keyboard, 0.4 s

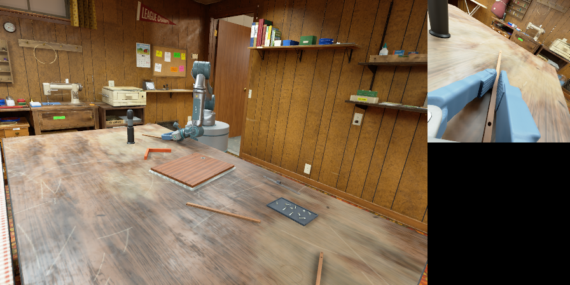R -302 435 1545, -89 29 36, 35 -11 93, 6. Base. Camera 1213, 2 28 96, 100 -7 0

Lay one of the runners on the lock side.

> r11 w1 x2
